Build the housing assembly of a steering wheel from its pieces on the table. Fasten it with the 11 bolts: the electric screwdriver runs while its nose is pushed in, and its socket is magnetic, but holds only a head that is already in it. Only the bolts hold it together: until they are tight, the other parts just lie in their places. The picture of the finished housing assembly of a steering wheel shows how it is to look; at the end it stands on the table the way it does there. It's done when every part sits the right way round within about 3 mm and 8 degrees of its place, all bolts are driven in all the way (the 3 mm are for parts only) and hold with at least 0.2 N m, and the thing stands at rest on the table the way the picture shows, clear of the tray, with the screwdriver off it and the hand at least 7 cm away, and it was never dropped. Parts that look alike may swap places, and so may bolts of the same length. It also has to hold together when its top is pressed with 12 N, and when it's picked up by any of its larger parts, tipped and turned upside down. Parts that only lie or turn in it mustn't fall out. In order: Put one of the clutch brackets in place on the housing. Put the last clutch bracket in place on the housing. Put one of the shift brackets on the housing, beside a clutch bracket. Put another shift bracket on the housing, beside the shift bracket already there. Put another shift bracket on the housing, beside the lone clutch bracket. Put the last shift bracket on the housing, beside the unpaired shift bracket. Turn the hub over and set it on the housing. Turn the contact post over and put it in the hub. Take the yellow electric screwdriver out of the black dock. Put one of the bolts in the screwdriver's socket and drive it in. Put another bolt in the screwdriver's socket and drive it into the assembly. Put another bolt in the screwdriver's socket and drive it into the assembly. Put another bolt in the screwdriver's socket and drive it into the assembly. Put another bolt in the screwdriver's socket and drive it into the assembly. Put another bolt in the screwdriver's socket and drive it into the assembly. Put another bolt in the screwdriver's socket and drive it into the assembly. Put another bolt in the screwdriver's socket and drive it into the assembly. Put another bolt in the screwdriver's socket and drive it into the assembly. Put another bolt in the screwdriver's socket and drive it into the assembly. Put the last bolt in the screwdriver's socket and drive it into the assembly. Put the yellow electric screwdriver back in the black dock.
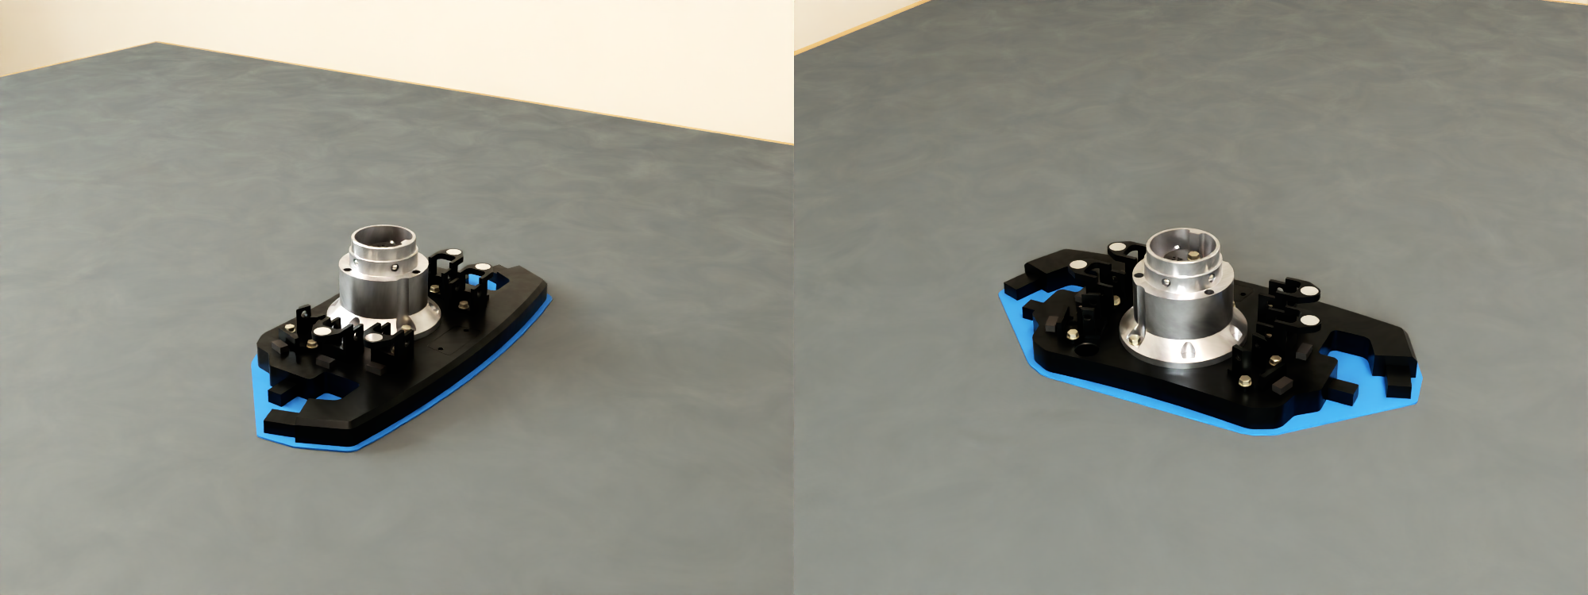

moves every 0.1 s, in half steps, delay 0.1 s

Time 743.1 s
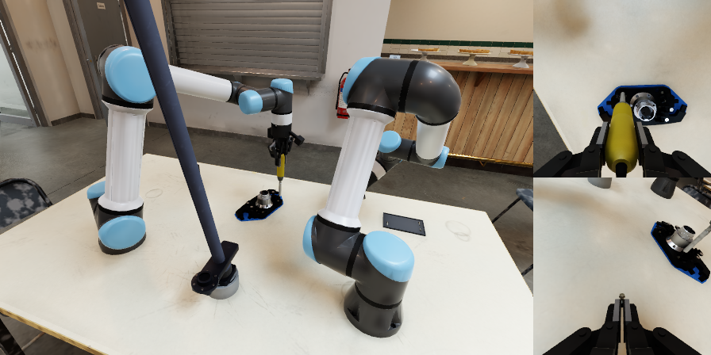C528 R569652488421556473452473583002 L516615500502600501437502422029

R436504513469514526500 L567436481
R437504515467512527500 L573444476
R437502517465510525500 L582456476
R439500516466510524500 L585472475
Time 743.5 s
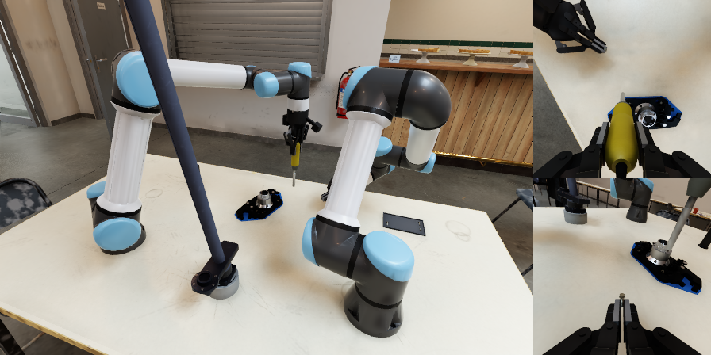C528 R555653491411533469463487592002 L532602496501600501437502422029

R447498512472508521500 L568498479
R462498510477506517500 L542520488
R474498506484502513500 L520526496
R485500503491502508500 L506518500
